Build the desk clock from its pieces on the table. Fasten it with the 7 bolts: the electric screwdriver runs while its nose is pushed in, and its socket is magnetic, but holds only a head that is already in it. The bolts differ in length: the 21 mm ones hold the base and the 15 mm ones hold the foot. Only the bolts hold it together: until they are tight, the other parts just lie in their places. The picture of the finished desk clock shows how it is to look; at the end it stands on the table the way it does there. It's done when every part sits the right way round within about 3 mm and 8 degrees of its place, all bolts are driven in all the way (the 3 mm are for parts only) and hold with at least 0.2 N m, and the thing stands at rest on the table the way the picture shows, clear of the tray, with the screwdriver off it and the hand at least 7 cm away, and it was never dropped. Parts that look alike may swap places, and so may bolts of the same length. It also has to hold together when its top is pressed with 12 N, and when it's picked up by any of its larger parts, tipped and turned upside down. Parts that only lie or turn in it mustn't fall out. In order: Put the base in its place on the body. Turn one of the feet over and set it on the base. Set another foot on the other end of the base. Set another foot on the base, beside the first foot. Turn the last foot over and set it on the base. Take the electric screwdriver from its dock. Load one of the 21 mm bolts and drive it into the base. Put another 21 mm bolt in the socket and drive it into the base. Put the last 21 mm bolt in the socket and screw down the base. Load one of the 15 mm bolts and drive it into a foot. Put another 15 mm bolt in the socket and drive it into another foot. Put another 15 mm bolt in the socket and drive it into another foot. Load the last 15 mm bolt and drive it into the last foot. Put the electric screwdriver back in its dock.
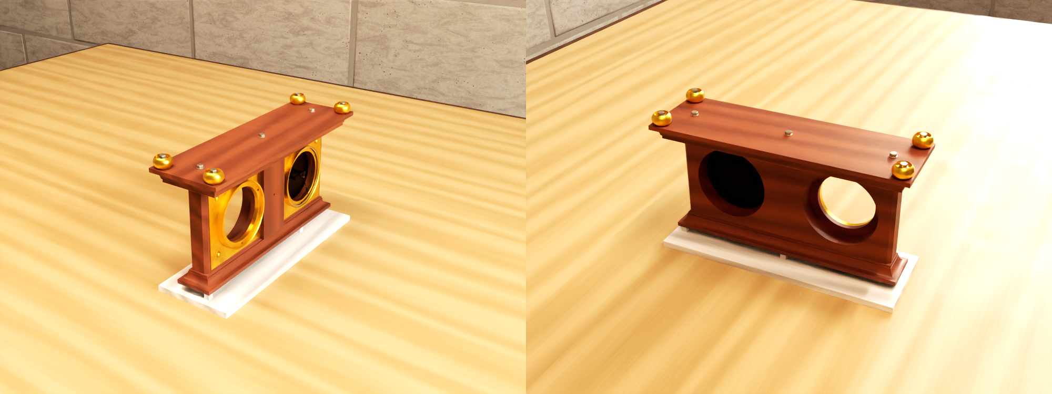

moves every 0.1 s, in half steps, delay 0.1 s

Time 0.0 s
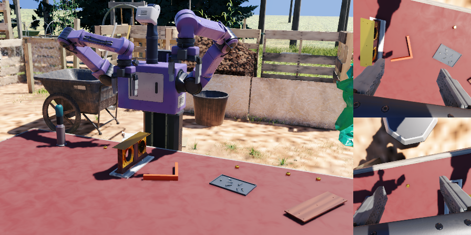C516 R438591655502600499594498466094e364530693 L509563578499600498594500466094e553524646

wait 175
B500500502
R502500499 L505500502 B500500506
R507500497500498500500 L515500505500498500500 B500500514
R513500495500494500500 L526500507500494500500 B500500522
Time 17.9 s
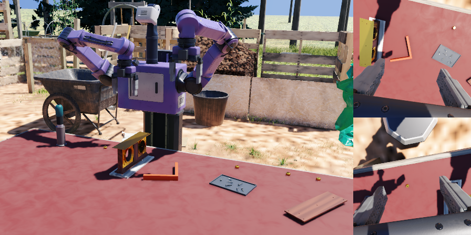C516 R439591655502600499594498467094e365530692 L511563579499600498594500467094e554525646

R519500493500492500500 L536500510500492500500 B500500530
R521500493500492500500 L540500511500492500500 B500500536
R519500494500492500500 L539500515500492500500 B500500543
R517500495500492500500 L536498514500492500500 B500500549
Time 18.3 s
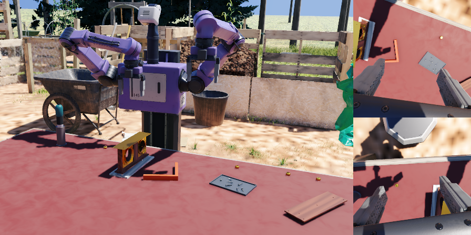C516 R448591651502600499598498480094e370530682 L530563585499600497598500480094e563525656

R517500495500492500500 L533498516500494500500e525510516 B500500555
R518498496500494500500 L533500517500494500500e533522509 B500500561
R518498497500494500500 L530500519500494500500e538530505 B500500566
R518500500500494500500 L527500519500494500500e537534503 B500500571
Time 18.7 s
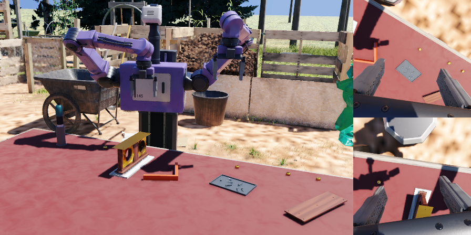C516 R463591647502600500600498502094e380529665 L557563600500600497600500501094e576527675

R516500501500494500500 L524500518500494500500e530530504 B500500575
R512500502 L519500517502494500500e526526505 B500500579
R510500502500496500500 L515500518 B500500582
R508500501498496500500 L513498515500496500500e518520506 B500500584
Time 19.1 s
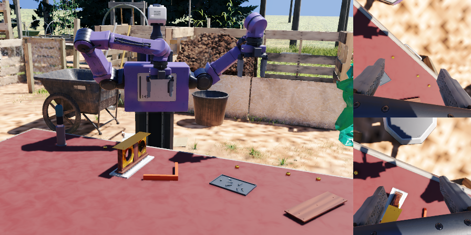C516 R482591648502600501596498527094e397529645 L585563626500600497596500527094e589533701

R508500501 L510498514 B500500585
R505498503500498500500 L506498511500498500500e511516504 B500500587
R503498503500498500500 L504500509 B500500588
R501500503 L502500507501498498500 B500500587
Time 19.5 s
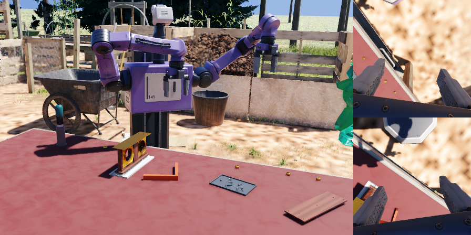C516 R501591653502600501586498552094e419529630 L605563660501600497586501551094e593536732

B500500586
L498500499 B500500585
R498500499 L496498495 B500500583
R497500498 L497498491500502500500 B500500579
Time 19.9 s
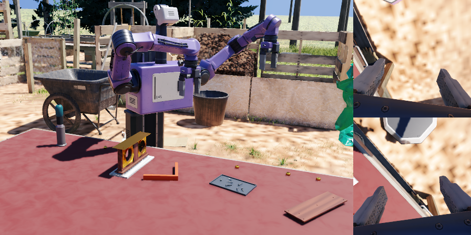C516 R517591663501600501570498572094e444529620 L616564696502600498570500571094e586537763

R495500494501502498500 L497498488e496488489 B500500576
R492500494501504498500 L499500483502504501500 B500500572
R491500492500504500500 L498500482500504500500e490478482 B500500568
R492500491500504500500 L499500476500506500500 B500500562
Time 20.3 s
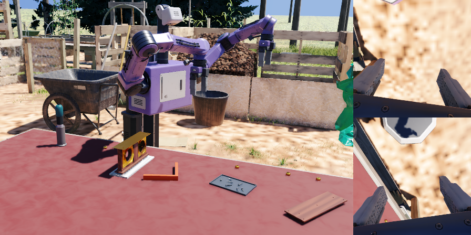C516 R527591673502600502554498584094e466529615 L618563726502600499554500584094e573535786

R491500489500506500500 L499498474e486472478 B500500557
R490498487500506500500 L501500472500506500500e489470473 B500500551
R491500487500506500500 L502498469500506500500 B500500545
R490500485500506500500 L504500466500506500500e497478471 B500500538
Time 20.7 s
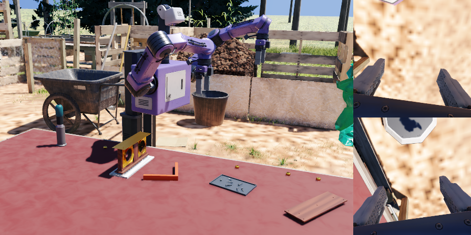C516 R533591681501600502542498591094e482529614 L616563745502600499543500590094e559530798

R491500485500506500500 L506500464500506500500 B500500530
R490500483500508500500 L506500462500508500500 B500500523
R490500483500508500500 L506498460500508500500 B500500516
R491500482500508500500 L506498460499508498500e506488469 B500500509
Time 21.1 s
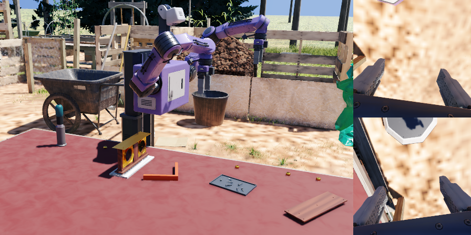C516 R534591684501600502539498592094e490530614 L615563750502600499539500592094e552527800

R491500482500508500500 L507500461499508498500 B503500503
R489500483 L506500463499508498500 B511500500
R493500486500506500500 L507500470 B523500499
R501502488 L510504479 B535500499
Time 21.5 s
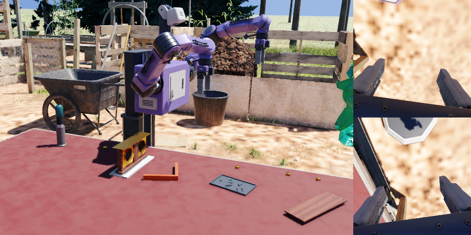C516 R535590680502600502542498591094e490530611 L618563744503600499543500590094e554525795

B546500499
B555500499
B561500500
B565500500
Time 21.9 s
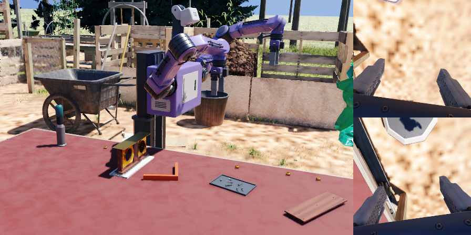C516 R553591670502600502543498590094e505530602 L637563733503600499543500590094e571525786

B568500500
B567500499
B564500500
B558500500
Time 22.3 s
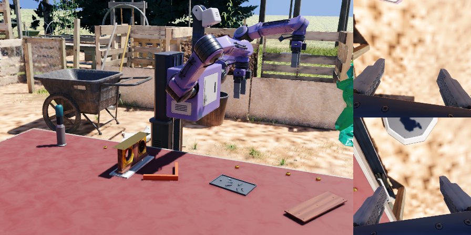C516 R579591658501600502543498590094e530530590 L663564721502600499543500590094e596525774

R496498502500500500500 B551500500
B541500499
B530500500
R495498503 B517500500
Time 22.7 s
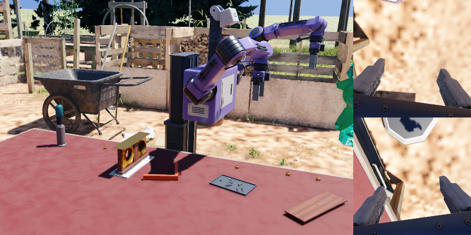C516 R597591649501600502543498590094e550530581 L681564712502600499543500590094e616525764

B506500499
R492498502 L493496499500502500500 B500500495
R492498497500502500500 L495496491500504500500 B499500489
R494500489500504500500 L503500476500506500500 B500500481
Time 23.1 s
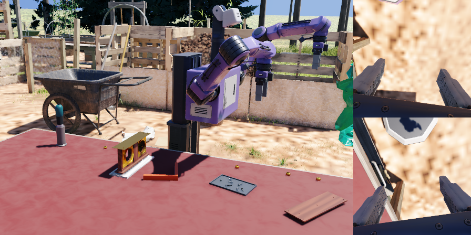C516 R598591648501600502544498590094e553530579 L683563710502600499545500589094e620525762

R493502483500506500500 L508502464500506500500 B500500473
R490502483500508500500 L505500459500506500500 B500500467
R486498485500508500500 L500498461500506500500 B500500461
R486498485500508500500 L497498464500508500500 B500500455
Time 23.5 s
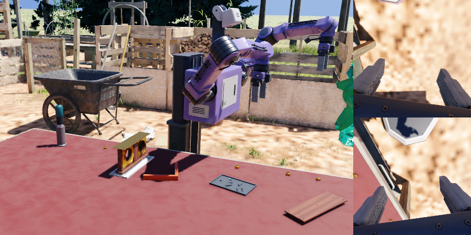C516 R593591641501600502555498584094e543531576 L685563692502600498555500584094e627524751

R488500486500506500500 L499500465500508500500 B500500448
R488500486500506500500 L497500465500508500500 B500500443
R487500487500506500500 L496500465500506500500 B500500438
R487498490500506500500 L493500470500506500500 B500500433
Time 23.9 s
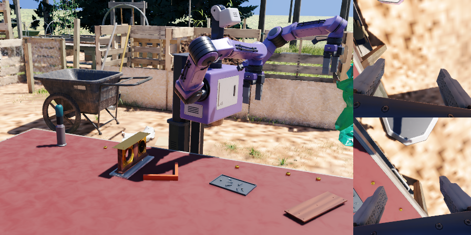C516 R583591631502600501570498572094e524532575 L683563663501600498571500571094e635523732

R486500491500506500500 L490498471499506499500 B500500428
R487500493500506500500 L490500473 B500500424
R488500495500506500500 L491500476500504500500 B500500421
R490500497 L490500480500504500500 B500500418
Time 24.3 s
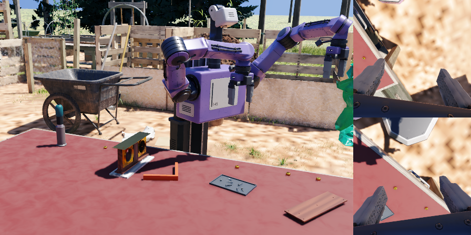C516 R567591621502600501586498552094e498533580 L672563628501600498586500551094e642523707

R491500496500504500500 L491498484500504500500 B500500416
R492500498 L491498488 B500500414
R494498499 L493498492500502500500 B500500413
R496498500500502500500 L492500492 B500500412
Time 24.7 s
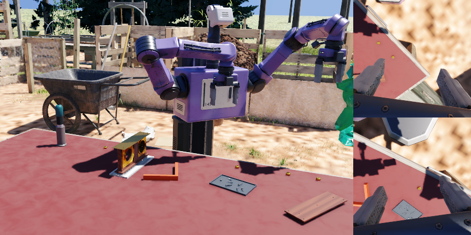C516 R548591616502600501596498527094e471533593 L651563594500600498596500527094e642523678

R496500500 L495500496498502499500 B500500412
B500500413
B500500414
R502498500 L502498502 B500500415
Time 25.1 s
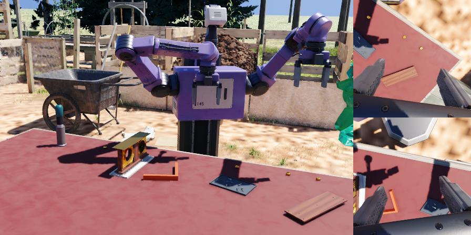C516 R529591616502600500600498501094e448533613 L622563568500600497600500500094e635523652

R504498500 L504500502 B500500417
R504500500500498500500 L508500504500498500500 B500500420
R506500500 L512500506 B500500424
R508500497500496500500 L517498509500496500500 B500500428
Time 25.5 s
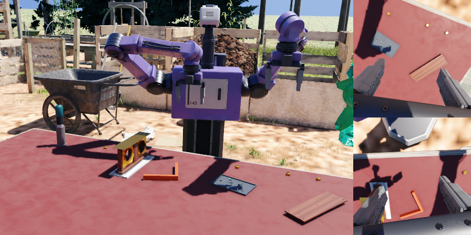C516 R513591620502600499597498478094e433533637 L592563551499600497597500477094e624523629

R510498497500496500500 L519500507500496500500 B500500432
R511500496500496500500 L522500508500496500500 B500500437
R511500495500496500500 L524500506500496500500 B500500442
R513500494500494500500 L527498507500494500500e523504506 B500500448
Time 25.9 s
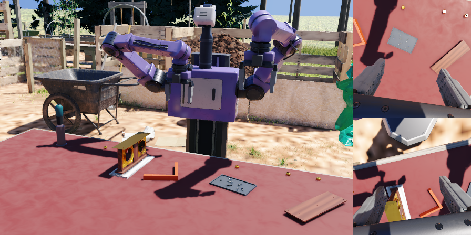C516 R501591625502600499592498461094e426533658 L568563544499600498592500461094e613523615

R513500494500494500500 L529500505500494500500 B500500453
R514500492500494500500 L530500506500494500500 B500500460
R516500491500494500500 L532500504500494500500 B500500466
R516500491498492501500 L535500504500494500500 B500500473
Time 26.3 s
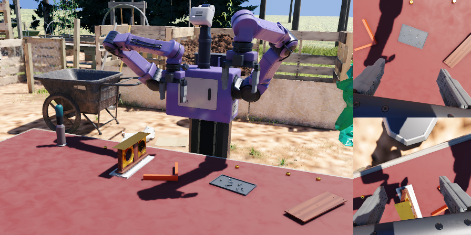C516 R495591629502600499588498453094e425532671 L554563542499600498588500452094e606524606

R515500490498492501500 L538500504500492500500 B500500480
R515500490500492500500 L538500505502492499500 B500500487
R517498489500494500500 L539498505500492500500
R517500489500494500500 L539500504500494500500
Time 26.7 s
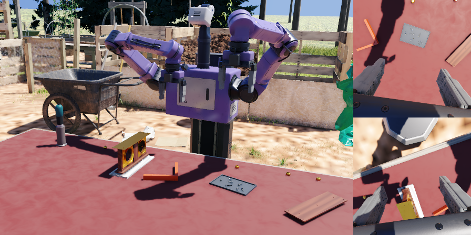C516 R495591629502600499588498452094e426531676 L553563542499600498588500452094e606524604

R513500491500494500500 L533500503500494500500
R511500494 L524500503
hold
R502500499500498500500 L504500503
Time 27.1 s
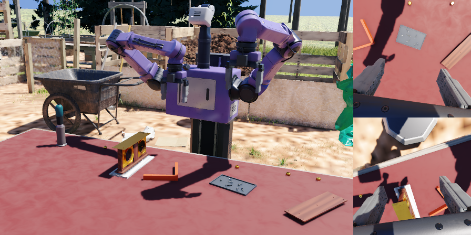C516 R498591627502600499589498455094e428531673 L559563543498600498589500455094e610524605

hold
hold
hold
L499500498
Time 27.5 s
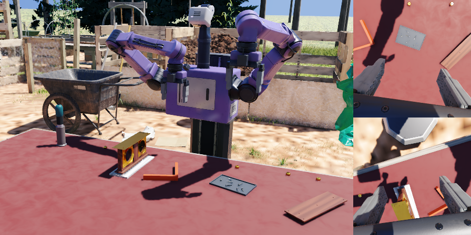C516 R498591627502600499590498456094e428531673 L559563543499600498589500455094e611524606

R498500501
hold
R500500500
hold
hold
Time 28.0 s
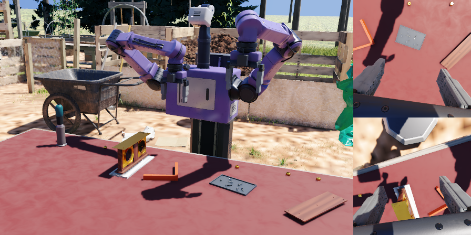C516 R497591627502600499590498456094e428531673 L559563543499600498589500455094e610524605

hold
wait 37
L504502498
L512508496500502500500
L526520489500506500500
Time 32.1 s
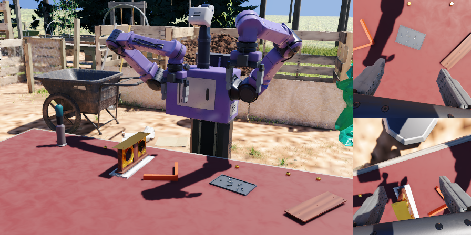C516 R498591627502600499590498456094e428531673 L559564542499600498589500455094e610524605

L542536480500510500500
L559552471500512500500
L571564462500514500500
L579570458500516500500e555556480
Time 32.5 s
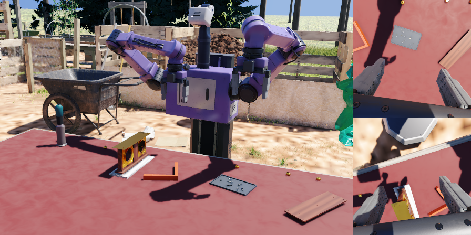C516 R498591627502600499590498456094e428531673 L566569539499600498587500450094e615528604

L584572458500518500500
L587574458500518500500
L588572460500518500500
L588572460499518498500
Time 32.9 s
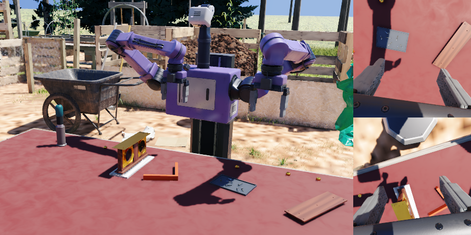C516 R498591627502600499590498456094e428531673 L581582531498600498581501441094e625538601

L588570460499518498500e537562489
L585570459499516498500
L581572461500516500500
L581572464500518500500
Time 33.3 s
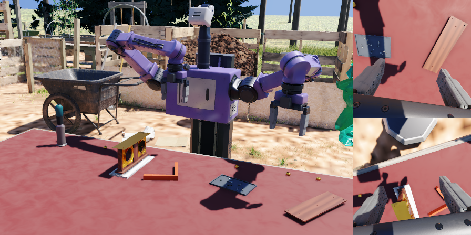C516 R498591627502600499590498456094e428531673 L597596524498600499573501432094e632549599

L582572463497518499500
L586570461497518499500
L588570460499516498500
L582568463499516498500
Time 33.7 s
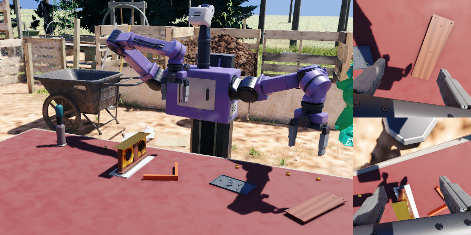C516 R498591627502600499590498456094e428531673 L612609517497600499565501424094e635557597

L574560465499516498500
L560548473497512499500
L543534479497508499500
L525522487497506499500
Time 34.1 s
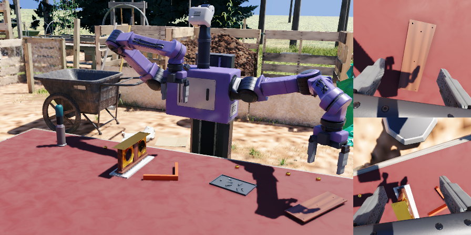C516 R498591627502600499590498456094e428531673 L626621510498600499557501418094e634561594

hold
L503502496
hold
hold
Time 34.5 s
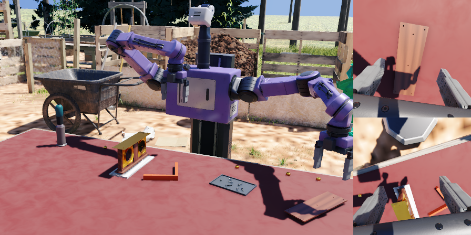C516 R498591627502600499590498456094e428531673 L629624508498600498555500417094e633562593

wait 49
L496506497
L490516494
L481532490501498502500
L472544486
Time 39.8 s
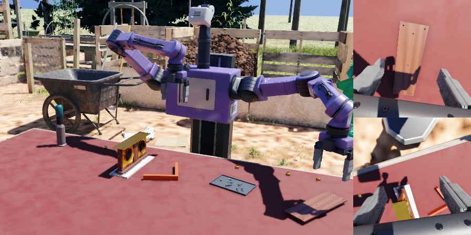C516 R498591627502600499590498456094e428531673 L629625508498600498555500417094e633563593

L468556483500498500500
L466560482e476516476
L469562485
L475560486
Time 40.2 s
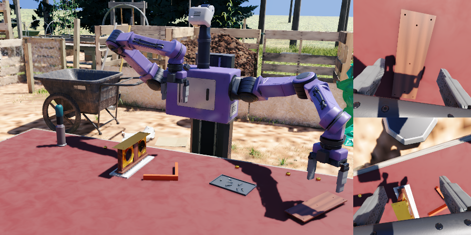C516 R498591627502600499590498456094e428531673 L623634505498600499556500417094e628564589

L484554491498498501500
L490546494
L496534497
L499524498
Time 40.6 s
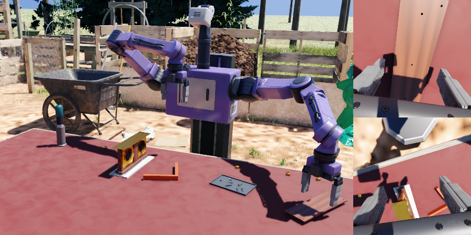C516 R498591627502600499590498456094e428531673 L620644503498600499557500418094e625567585

L500512500500500500500
hold
L500500500
hold
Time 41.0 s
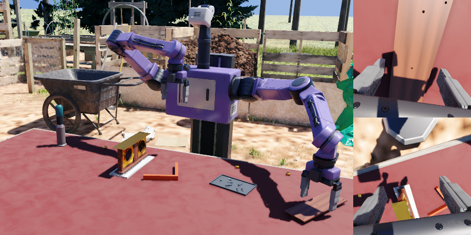C516 R498591627502600499590498456094e428531673 L620648503498600498557500418094e624568585

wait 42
L500502500
L500506500
L498514501
L498518501
L498520501
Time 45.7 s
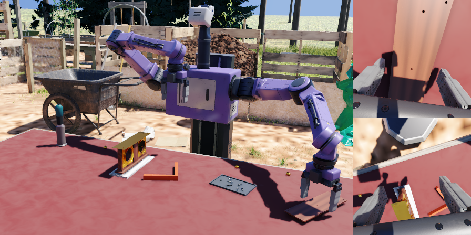C516 R498591627502600499590498456094e428531673 L620649503498600499557500418094e624569584

L500518500
L500512500
L500506500
hold
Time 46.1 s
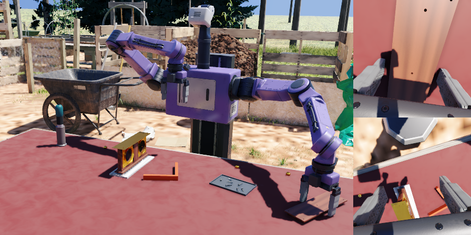C516 R498591627502600499590498456094e428531673 L620652503498600499557500418094e623570584

hold
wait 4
L500500500500500500466
hold
hold
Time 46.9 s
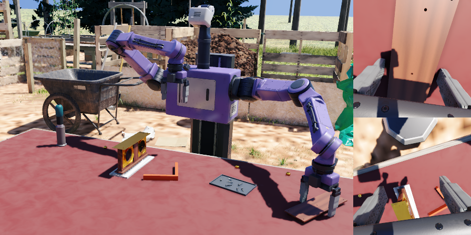C516 R498591627502600499590498456094e428531673 L619652503498600498557500418094e623570584

hold
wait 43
R500500500500500500495 L500498500
R497500499501502497500 L500492500
R495500498501504493486 L500484500
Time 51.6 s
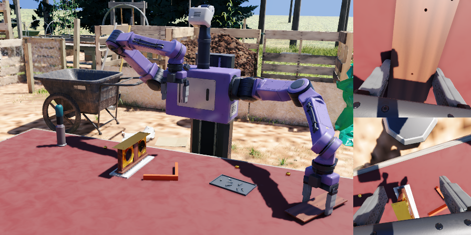C516 R498591627502600499590498456090e428531673 L619652503498600498557500418073e623570584

R489500497500506484500 L496468502
R485500497502508474481 L492452502
R479500495503512467500 L481442510500498500500
R477500494503516462485 L466440521500496500500e523476522
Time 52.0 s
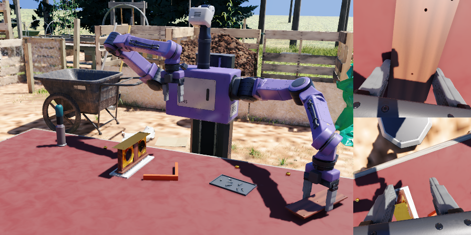C516 R496591627510599499588490453057e424535675 L619648503498600498557500418073e624568585

R476502493503516460500 L445450536500492500500
R474500494505516459494 L427462550500490500500
R472502494508516460500 L414470559503490501500
R468502495510516459500 L409474562503490501500e520484521
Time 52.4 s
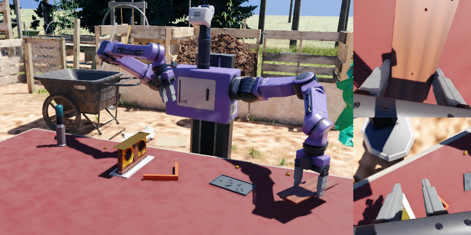C516 R492591625535594499578471444036e414545682 L610639509498600498560499420073e629563589

R465504494511516460500 L405476564503488501500
R463504495512516459500 L405478564501488502500
R464506496513516461500 L403478565501488502500
R462510500516516462500 L403476565501488502500
